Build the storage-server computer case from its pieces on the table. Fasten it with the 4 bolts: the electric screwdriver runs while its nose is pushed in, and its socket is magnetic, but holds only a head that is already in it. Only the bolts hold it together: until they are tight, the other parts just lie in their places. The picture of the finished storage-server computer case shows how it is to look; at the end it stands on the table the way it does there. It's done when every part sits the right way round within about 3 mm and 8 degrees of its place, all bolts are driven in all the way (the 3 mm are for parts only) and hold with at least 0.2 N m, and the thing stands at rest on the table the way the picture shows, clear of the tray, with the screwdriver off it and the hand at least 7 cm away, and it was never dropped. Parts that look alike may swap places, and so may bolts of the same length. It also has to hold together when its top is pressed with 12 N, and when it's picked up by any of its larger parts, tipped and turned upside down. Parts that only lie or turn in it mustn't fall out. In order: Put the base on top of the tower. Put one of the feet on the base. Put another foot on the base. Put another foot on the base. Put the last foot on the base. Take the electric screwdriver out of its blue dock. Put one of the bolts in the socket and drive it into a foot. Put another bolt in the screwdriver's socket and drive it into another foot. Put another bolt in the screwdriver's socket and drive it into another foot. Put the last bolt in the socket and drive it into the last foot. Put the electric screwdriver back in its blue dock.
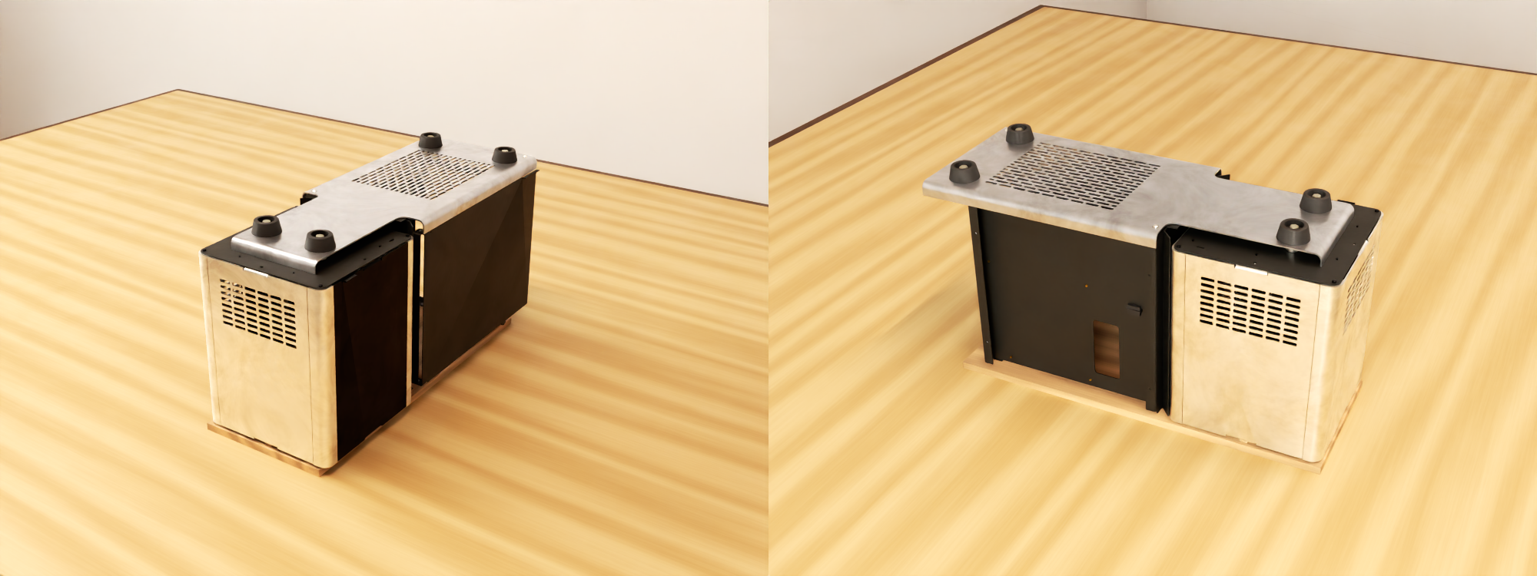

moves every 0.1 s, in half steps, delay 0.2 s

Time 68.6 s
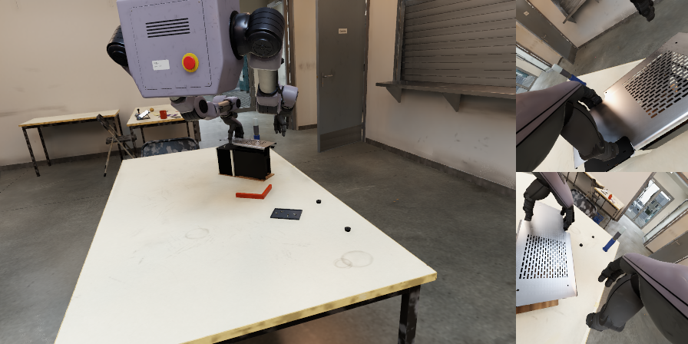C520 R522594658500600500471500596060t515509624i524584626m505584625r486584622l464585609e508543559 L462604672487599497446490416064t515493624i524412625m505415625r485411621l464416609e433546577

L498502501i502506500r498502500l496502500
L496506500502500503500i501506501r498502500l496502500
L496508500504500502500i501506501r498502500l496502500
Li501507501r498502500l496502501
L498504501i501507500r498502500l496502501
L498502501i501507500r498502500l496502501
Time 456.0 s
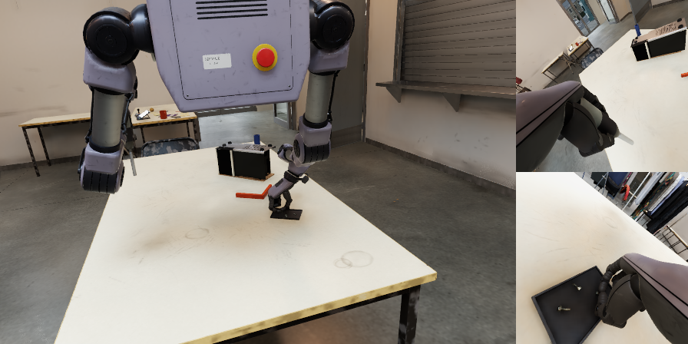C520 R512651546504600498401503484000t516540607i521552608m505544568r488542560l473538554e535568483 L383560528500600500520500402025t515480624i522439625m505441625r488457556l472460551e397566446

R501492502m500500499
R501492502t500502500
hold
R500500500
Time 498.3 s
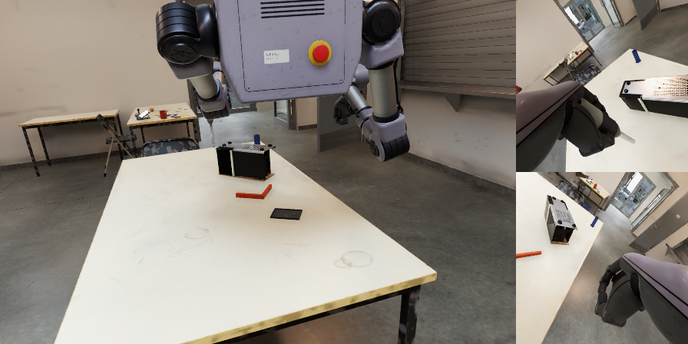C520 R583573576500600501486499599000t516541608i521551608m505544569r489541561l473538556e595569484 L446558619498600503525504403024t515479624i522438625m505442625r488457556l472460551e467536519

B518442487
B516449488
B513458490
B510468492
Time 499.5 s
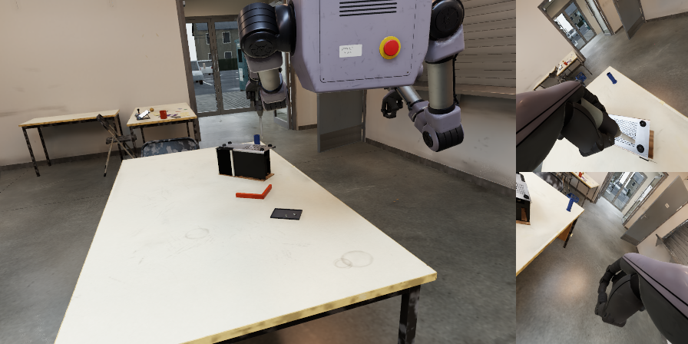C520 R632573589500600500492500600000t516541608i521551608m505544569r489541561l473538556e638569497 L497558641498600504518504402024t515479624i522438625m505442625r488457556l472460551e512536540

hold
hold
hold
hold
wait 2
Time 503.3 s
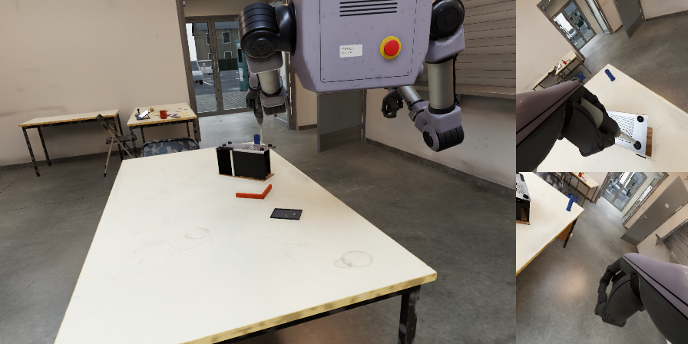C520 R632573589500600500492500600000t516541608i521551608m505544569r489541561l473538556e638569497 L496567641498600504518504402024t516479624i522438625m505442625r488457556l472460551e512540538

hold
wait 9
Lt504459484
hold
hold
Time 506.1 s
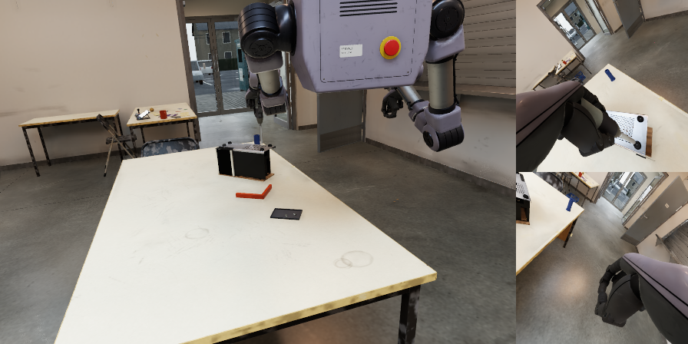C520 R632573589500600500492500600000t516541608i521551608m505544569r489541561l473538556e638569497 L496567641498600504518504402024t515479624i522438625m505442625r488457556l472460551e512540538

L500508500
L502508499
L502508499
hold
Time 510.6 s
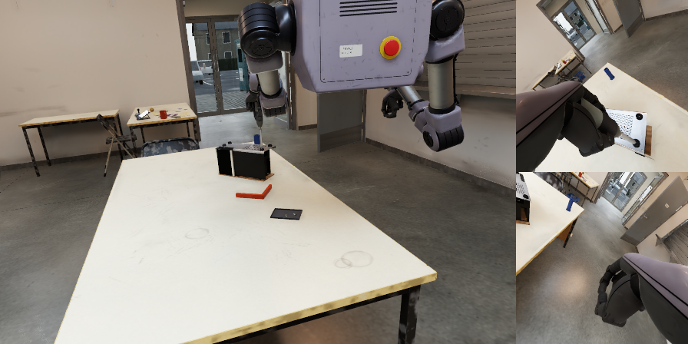C520 R632573589500600500492500600000t516541608i521551608m505544569r489541561l473538556e638569497 L496571640498600503518504402024t515479624i522438625m505442625r488457556l472460551e511541537

L498502501
L500502500
L501502502
L501502502
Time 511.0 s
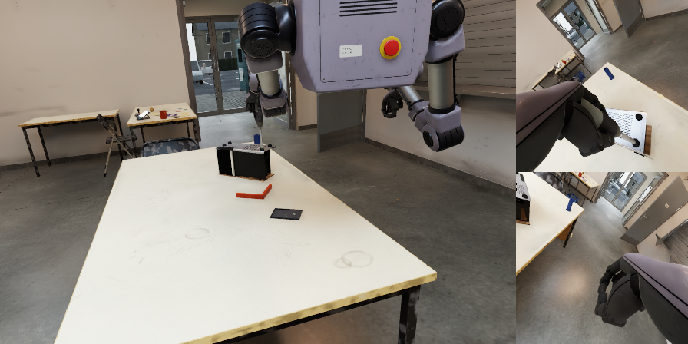C520 R632573589500600500492500600000t516541608i521551608m505544569r489541561l473538556e638569497 L496572640498600503518504402024t515479624i522438625m505442625r488457556l472460551e511541536

L501502502
L500504500
L500504500
L500504500
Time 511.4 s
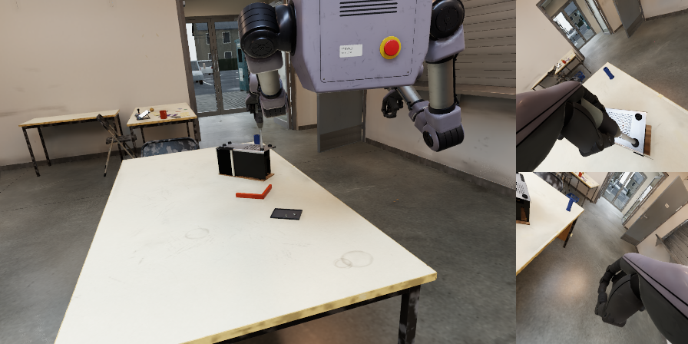C520 R632573589500600500492500600000t516541608i521551608m505544569r489541561l473538556e638569497 L496573640498600504518504402024t515479624i522438625m505442625r488457556l472460551e511541536

L500506500m500515492
L500498500
hold
hold
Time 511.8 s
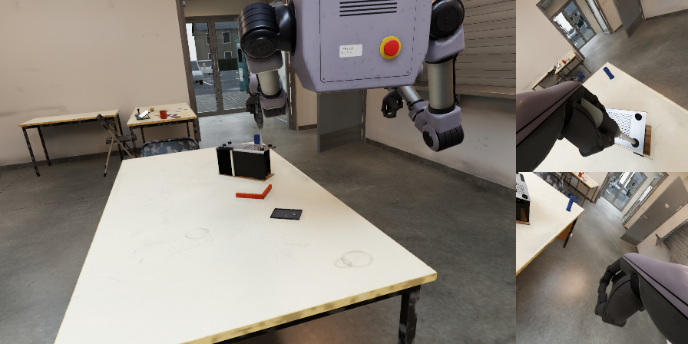C520 R632573590500600501492499600000t516541608i521551608m505544569r489541561l473538556e638569497 L496573640498600504518504402024t515479624i522438625m505442625r488457556l472460551e511541536

hold
hold
hold
hold
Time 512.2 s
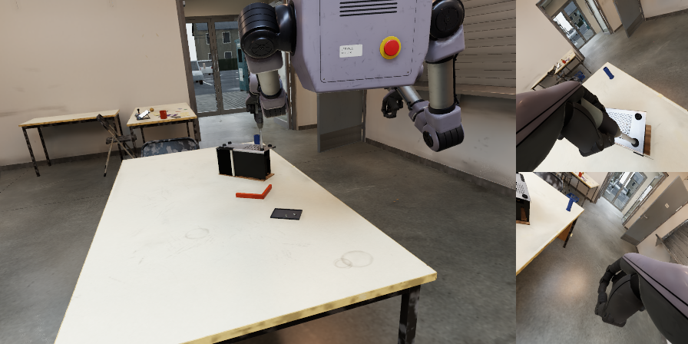C520 R632573589500600500492500600000t516541608i521551608m505544569r489541561l473538556e638569497 L496573640498600503518504402024t515479624i522438625m505442625r488457556l472460551e511541536

hold
hold
hold
hold
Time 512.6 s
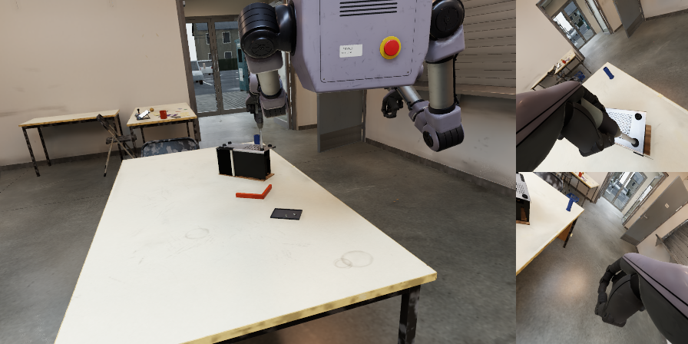C520 R632573589500600500492500600000t516541608i521551608m505544569r489541561l473538556e638569497 L496573640498600503518504402024t515479624i522438625m505442625r488457556l472460551e511541536

hold
hold
hold
hold
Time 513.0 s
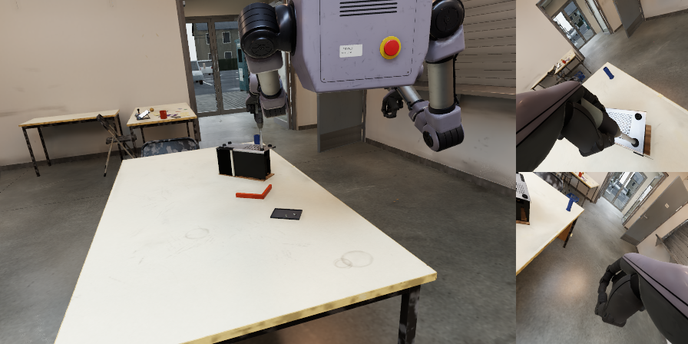C520 R632573589500600500492500600000t516541608i521551608m505544569r489541561l473538556e638569497 L496573640498600503518504402024t515479624i522438625m505442625r488457556l472460551e511541536

hold
hold
hold
hold
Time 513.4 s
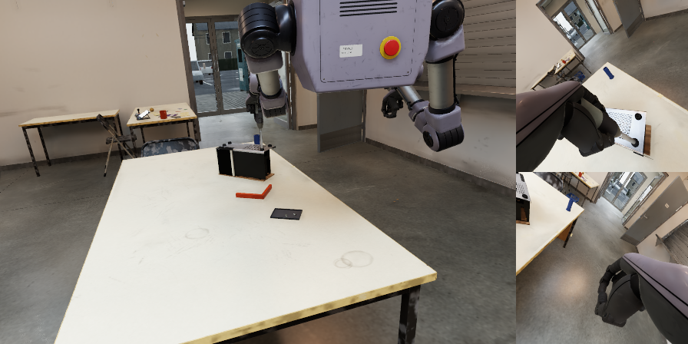C520 R632573589500600500492500600000t516541608i521551608m505544569r489541561l473538556e638569497 L496573640498600503518504402024t515479624i522438625m505442625r488457556l472460551e511541536

hold
hold
hold
hold
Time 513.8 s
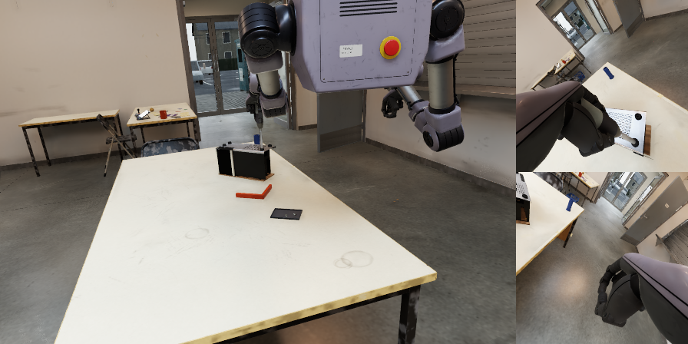C520 R632573589500600500492500600000t516541608i521551608m505544569r489541561l473538556e638569497 L496573640498600503518504402024t515479624i522438625m505442625r488457556l472460551e511541536

hold
hold
hold
hold
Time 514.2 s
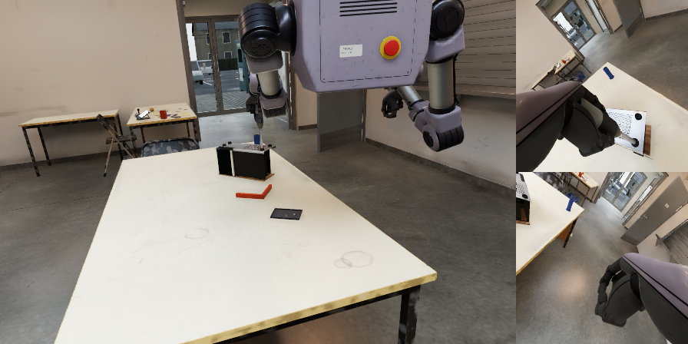C520 R632573589500600500492500600000t516541608i521551608m505544569r489541561l473538556e638569497 L496573640498600503518504402024t515479624i522438625m505442625r488457556l472460551e511541536

hold
hold
hold
hold
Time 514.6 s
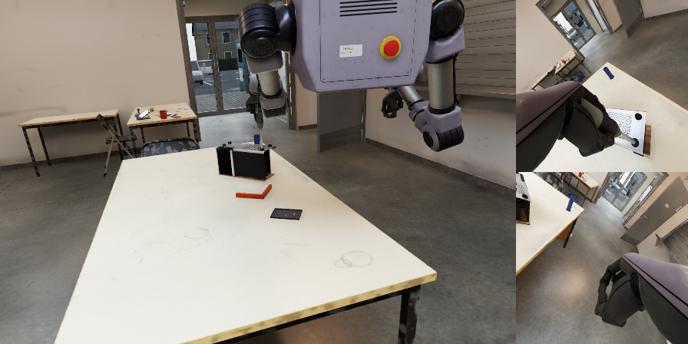C520 R632573589500600500492500600000t516541608i521551608m505544569r489541561l473538556e638569497 L496573640498600503518504402024t515479624i522438625m505442625r488457556l472460551e511541536

hold
hold
hold
hold
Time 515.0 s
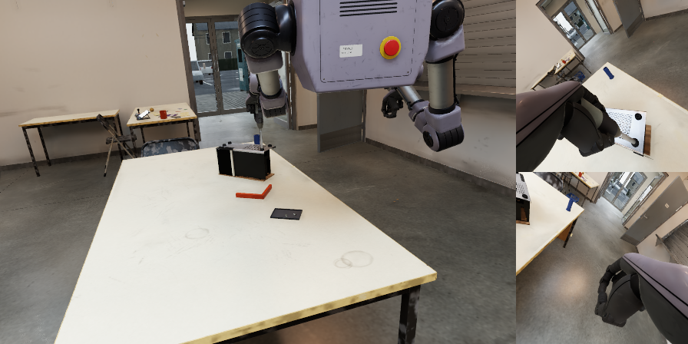C520 R632573589500600500492500600000t516541608i521551608m505544569r489541561l473538556e638569497 L496573640498600503518504402024t515479624i522438625m505442625r488457556l472460551e511541536

hold
hold
hold
L498498501
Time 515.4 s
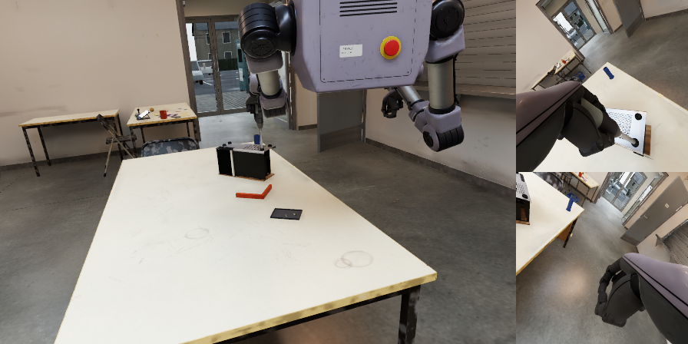C520 R632573589500600500492500600000t516541608i521551608m505544569r489541561l473538556e638569497 L496573640498600503518504402024t515479624i522438625m505442625r488457556l472460551e511541536

hold
L500500500498498501500
hold
L503500501
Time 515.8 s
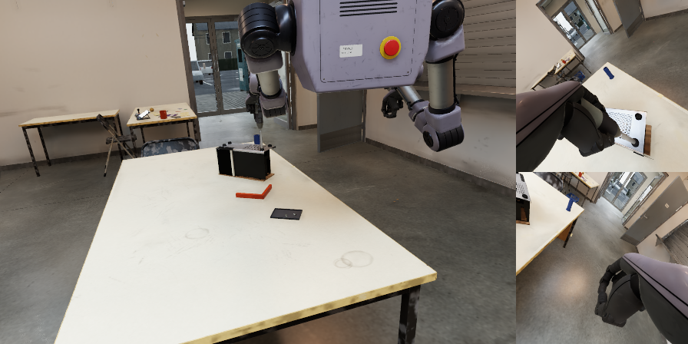C520 R632573589500600500492500600000t516541608i521551608m505544569r489541561l473538556e638569497 L496573640498600503518504402024t515479624i522438625m505442625r488457556l472460551e511541536

L503500501
L504498502
L502498503
L500500504
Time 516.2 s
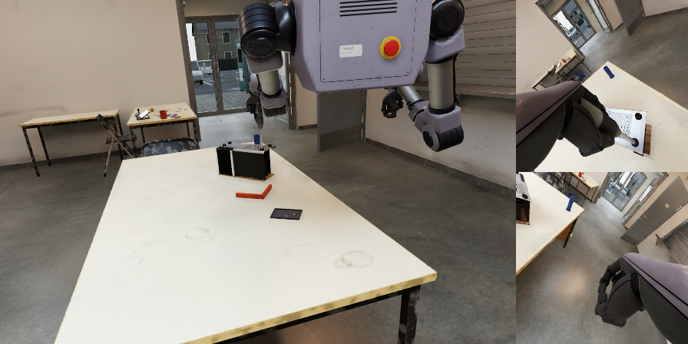C520 R632573589500600500492500600000t516541608i521551608m505544569r489541561l473538556e638569497 L496573640498600503519503402024t515479624i522438625m505442625r488457556l472460551e512541537

L498500504498500501500
hold
L497502499
L496500498
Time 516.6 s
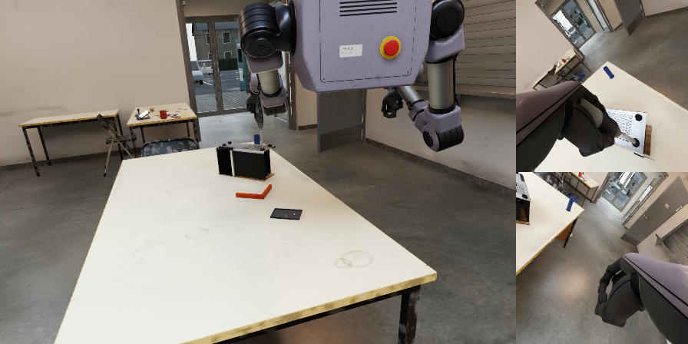C520 R632573590500600501492499600000t516541608i521551608m505544569r489541561l473538556e638569497 L496573641498600502519502402024t515479624i522438625m505442625r488457556l472460551e512540537

L498500497
L498500497501500502500
L501500497
L501500497
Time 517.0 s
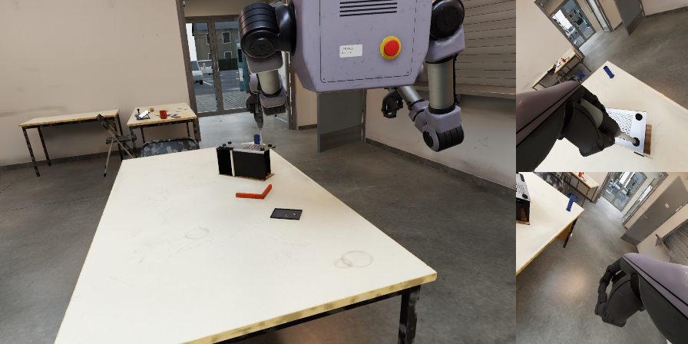C520 R632573590500600500492500600000t516541608i521551608m505544569r489541561l473538556e638569497 L496572641498600502519502402024t516479624i522438625m505442625r488457556l472460551e511540537

L502498499
L502498499
L503498501
L504498502
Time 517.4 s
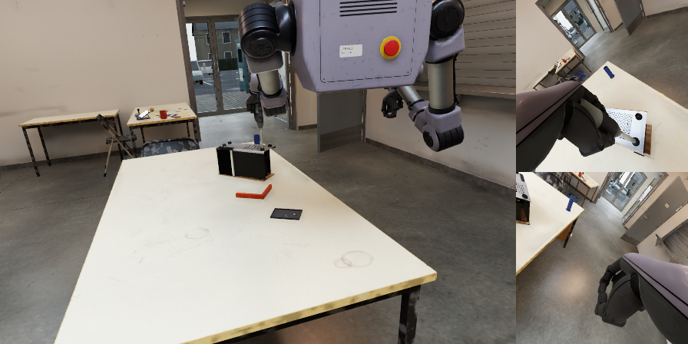C520 R632573590500600500492500600000t516541608i521551608m505544569r489541561l473538556e638569497 L496572640497600502519503402024t516479624i522438625m505442625r488457556l472460551e512541537

L502498503
L500500504
L499500503
L498500501
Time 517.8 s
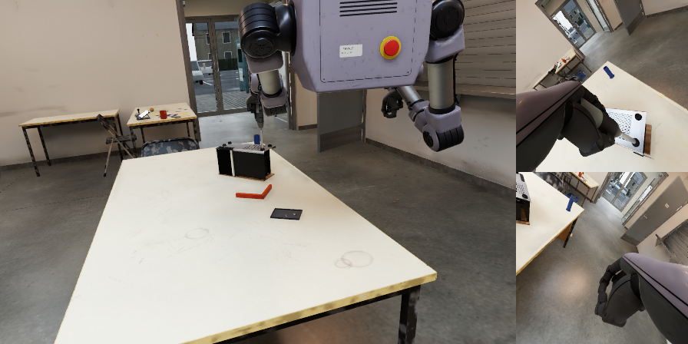C520 R632573590500600501492500600000t516541608i521551608m505544569r489541561l473538556e638569497 L497572641497600502519503402024t515479624i522438625m505442625r488457556l472460551e512540537

L497500502
L496500500
hold
L498500497t504459484
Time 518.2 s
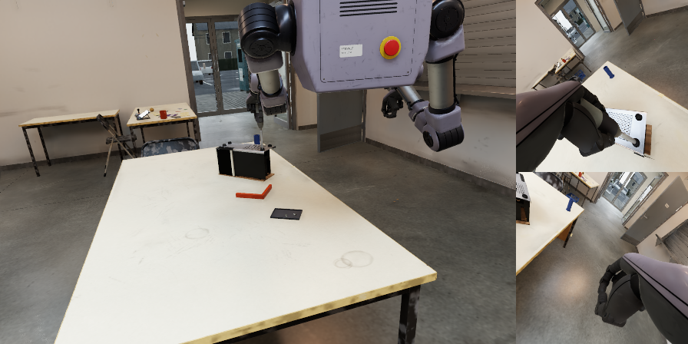C520 R632573589500600500492500600000t516541608i521551608m505544569r489541561l473538556e638569497 L497572641497600502519503402024t515479624i522438625m505442625r488457556l472460551e512540538

L499498498
L499498498
hold
L502498499
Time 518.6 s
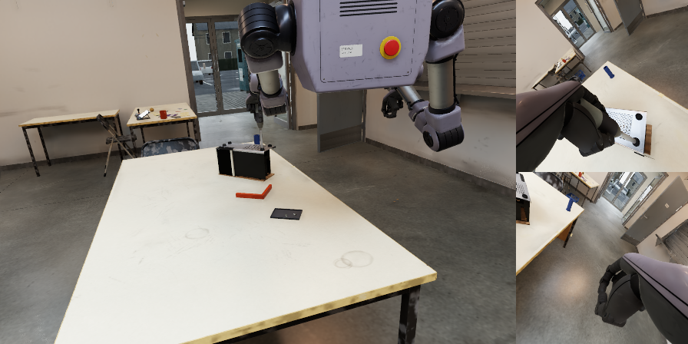C520 R632573589500600500492500600000t516541608i521551608m505544569r489541561l473538556e638569497 L496572641497600502519503402024t515479624i522438625m505442625r488457556l472460551e512540537

L503498501
hold
L499498503
hold
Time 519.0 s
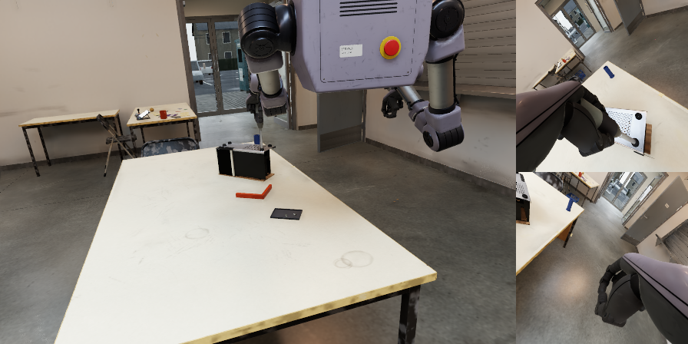C520 R632573589500600500492500600000t516541608i521551608m505544569r489541561l473538556e638569497 L496573640497600502519503402024t515479624i522438625m505442625r488457556l472460551e512540537

Lt506459484
hold
hold
hold
